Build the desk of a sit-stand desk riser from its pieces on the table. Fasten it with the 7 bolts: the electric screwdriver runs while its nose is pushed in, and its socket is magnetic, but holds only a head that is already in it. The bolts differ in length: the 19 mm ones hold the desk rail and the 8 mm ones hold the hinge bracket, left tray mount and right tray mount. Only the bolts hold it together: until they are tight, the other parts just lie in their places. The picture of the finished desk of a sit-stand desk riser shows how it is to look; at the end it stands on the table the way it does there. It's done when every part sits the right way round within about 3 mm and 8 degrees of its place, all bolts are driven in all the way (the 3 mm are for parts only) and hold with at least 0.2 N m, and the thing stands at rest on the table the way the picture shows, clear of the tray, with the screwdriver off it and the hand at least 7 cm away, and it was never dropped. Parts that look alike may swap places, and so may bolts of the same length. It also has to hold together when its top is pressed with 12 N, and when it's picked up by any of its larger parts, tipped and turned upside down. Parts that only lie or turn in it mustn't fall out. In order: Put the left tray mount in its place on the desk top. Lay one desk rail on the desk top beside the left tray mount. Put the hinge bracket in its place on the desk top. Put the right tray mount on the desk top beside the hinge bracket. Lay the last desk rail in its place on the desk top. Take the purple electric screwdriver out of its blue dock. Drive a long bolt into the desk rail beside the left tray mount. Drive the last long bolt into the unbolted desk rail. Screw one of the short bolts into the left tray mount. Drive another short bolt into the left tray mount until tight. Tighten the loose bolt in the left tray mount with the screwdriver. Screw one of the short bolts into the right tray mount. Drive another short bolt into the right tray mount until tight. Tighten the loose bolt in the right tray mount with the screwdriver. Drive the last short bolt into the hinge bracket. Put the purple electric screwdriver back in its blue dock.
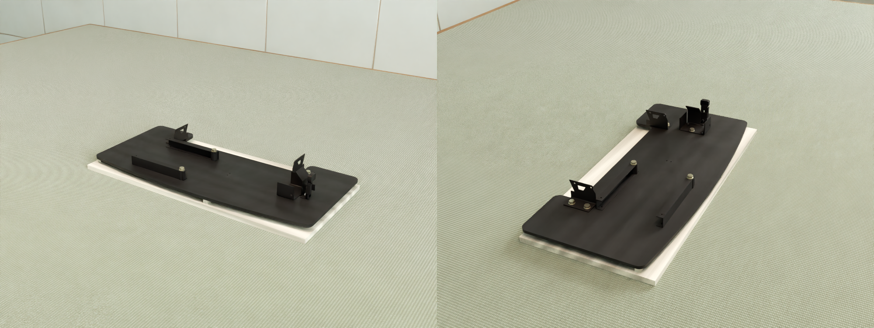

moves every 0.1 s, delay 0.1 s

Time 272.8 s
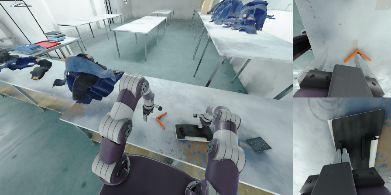C546 R618707355500600500492500400006e592604309 L502675362500600500551500586088e485563323

hold
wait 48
R500500499501501500514
R500500499501501500507
R500499499500500500500
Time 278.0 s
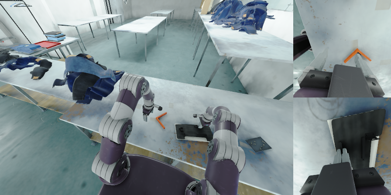C546 R618707355500600501491501400020e592604309 L502675362500600500551500586088e485563323

hold
R499496500
R499492499
R499487499
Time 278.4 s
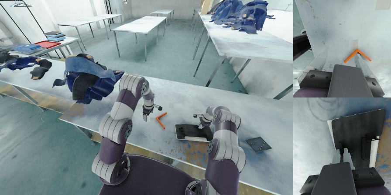C546 R618706355500600501491501400013e592603309 L502675362500600500551500586088e485563323

R499482499
R499480499
R499483499
R499489499
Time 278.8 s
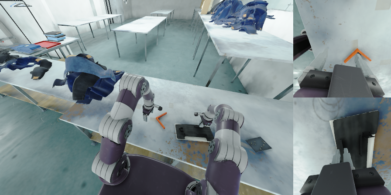C546 R618699355500600501491501400013e591597308 L502675362500600500551500586088e485563323

hold
R500498499
hold
hold
